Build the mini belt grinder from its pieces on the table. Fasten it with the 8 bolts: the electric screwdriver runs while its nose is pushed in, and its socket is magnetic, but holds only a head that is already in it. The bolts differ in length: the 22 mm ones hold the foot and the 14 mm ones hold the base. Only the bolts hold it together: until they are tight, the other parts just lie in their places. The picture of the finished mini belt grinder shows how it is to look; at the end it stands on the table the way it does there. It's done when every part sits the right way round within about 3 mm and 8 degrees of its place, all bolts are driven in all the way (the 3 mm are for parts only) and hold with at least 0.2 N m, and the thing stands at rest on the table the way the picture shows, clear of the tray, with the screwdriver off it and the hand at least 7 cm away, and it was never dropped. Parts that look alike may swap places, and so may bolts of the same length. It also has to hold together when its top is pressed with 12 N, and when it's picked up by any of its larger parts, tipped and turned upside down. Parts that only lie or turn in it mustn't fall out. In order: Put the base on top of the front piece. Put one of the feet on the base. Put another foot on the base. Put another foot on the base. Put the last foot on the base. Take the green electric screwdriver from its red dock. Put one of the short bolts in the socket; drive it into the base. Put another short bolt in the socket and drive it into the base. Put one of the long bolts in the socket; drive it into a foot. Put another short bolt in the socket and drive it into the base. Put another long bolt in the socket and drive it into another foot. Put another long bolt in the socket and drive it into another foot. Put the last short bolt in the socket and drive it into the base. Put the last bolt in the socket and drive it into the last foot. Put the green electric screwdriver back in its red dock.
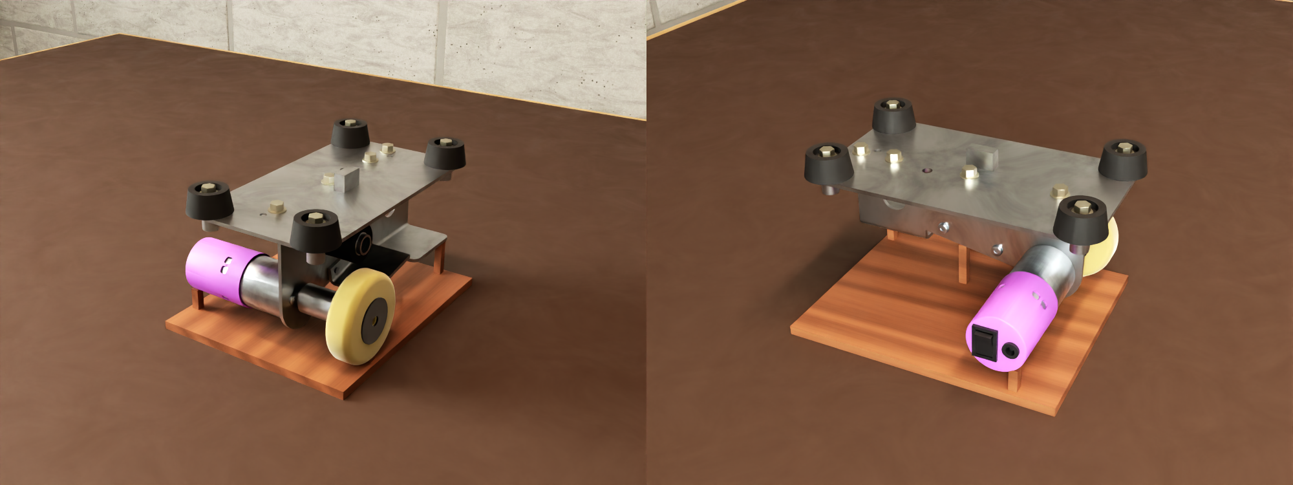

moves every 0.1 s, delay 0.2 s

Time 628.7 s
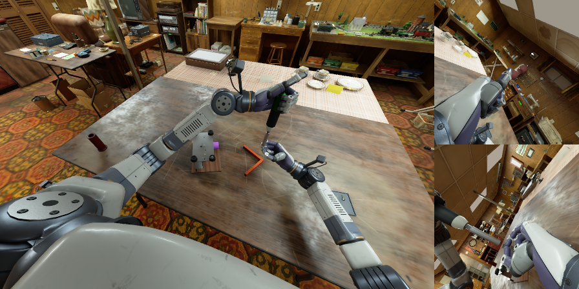C550 R543623350402480500500500600000t517540606i519554607m506545562r490543556l478542551e594625244 L558563340579504439439504421000t565405579i522465563m505468565r489469564l472458573e440609326 E522549

hold
hold
Ri503488492
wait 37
R500499500t502511494
R500498500
R500497500499500500500
R500496500
R500495499497500500500
R499495499494500500500
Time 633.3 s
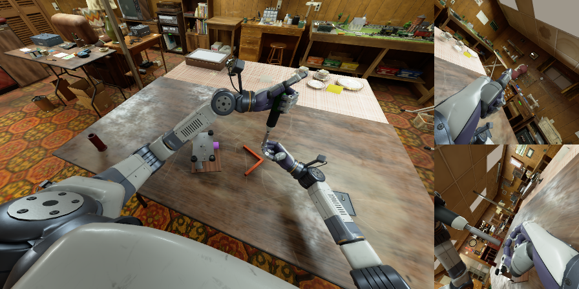C550 R543622350402480501501501600000t517540606i519554607m506545562r490543556l478542551e595625244 L558563340579504439439504421000t565405579i522465563m505468565r489469564l472458573e440609326 E522549

R499496499493501500500
R499495500493500500500e513492498
R500495500493500500500
R500494500493500500500
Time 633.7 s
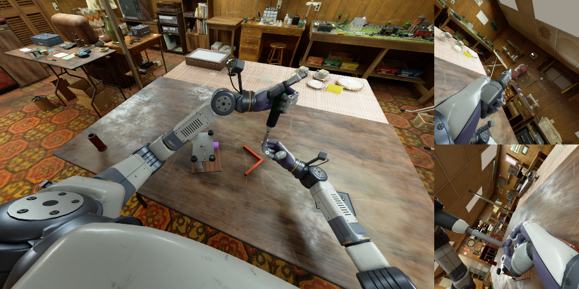C550 R543620350402480503501507600000t517540606i519554607m506545562r490543556l478542551e598623243 L558563340579504439439504421000t565405579i522465563m505468565r489469564l472458573e440609326 E522549

R500493499493500500500
R499492500493500500500
R500494500495500500500
R499496500
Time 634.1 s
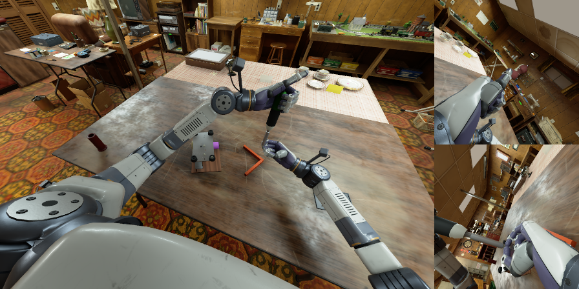C550 R543619350402480505501518598000t517540606i519554608m506545562r490543556l478542551e603620242 L558562340579504439439504421000t565405579i522465563m505468565r489469564l472458573e440608327 E522549

hold
R500497500500500500500
hold
hold
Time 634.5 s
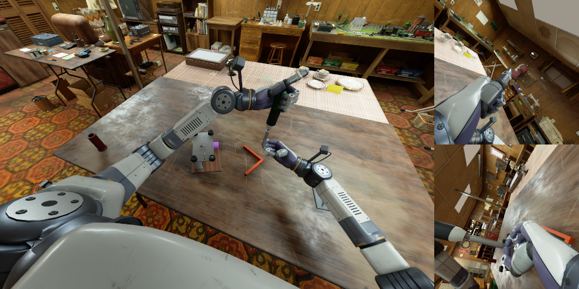C550 R543618350402480505501522597000t517541606i519554608m506545562r490543556l478542551e605618243 L558562340579505439439504421000t565405579i522465563m505468565r489469564l472458573e440608327 E522549

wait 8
R499498500501500500500
R500500500504500500500
R500502500508500499500
R500504500510500499500
